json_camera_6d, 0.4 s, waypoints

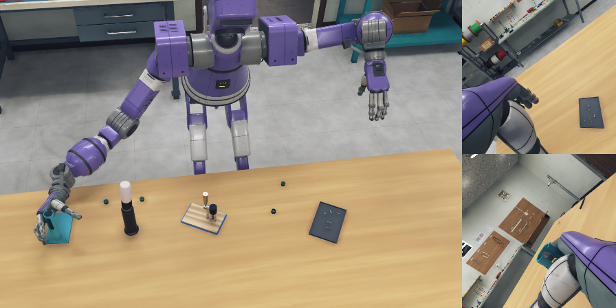R -523 223 1507, 66 55 -52, -75 45 -48, 96, tips 15 -12 123, 21 106 124, 4 106 125, -12 107 122. L 423 -154 1527, -2 69 72, -17 -71 68, 96, tips 15 12 123, 21 -106 124, 4 -106 125, -13 -107 122. Base. Camera 1362, 3 -69 -72
{"right": {"position": [-0.523, 0.223, 1.507], "rotation": [0.025, -0.703, -0.711, -0.754, 0.454, -0.475], "gripper": 0.096, "thumb": [0.015, -0.012, 0.123], "index": [0.021, 0.106, 0.124], "middle": [0.004, 0.106, 0.125], "ring": [-0.012, 0.107, 0.122]}, "left": {"position": [0.423, -0.154, 1.527], "rotation": [-0.986, 0.105, -0.132, -0.167, -0.714, 0.680], "gripper": 0.096, "thumb": [0.015, 0.012, 0.123], "index": [0.021, -0.106, 0.124], "middle": [0.004, -0.106, 0.125], "ring": [-0.013, -0.107, 0.122]}, "base": [0.000, 0.000, 0.000]}

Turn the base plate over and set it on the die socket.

{"right": {"position": [-0.523, 0.223, 1.507], "rotation": [0.025, -0.703, -0.711, -0.754, 0.454, -0.475], "gripper": 0.055, "thumb": [0.024, 0.016, 0.126], "index": [0.021, 0.061, 0.117], "middle": [0.005, 0.075, 0.119], "ring": [-0.012, 0.086, 0.121]}, "left": {"position": [0.423, -0.154, 1.527], "rotation": [-0.986, 0.105, -0.132, -0.167, -0.714, 0.680], "gripper": 0.096, "thumb": [0.015, 0.012, 0.123], "index": [0.021, -0.106, 0.124], "middle": [0.004, -0.106, 0.125], "ring": [-0.013, -0.107, 0.122]}, "base": [0.000, 0.000, 0.000]}
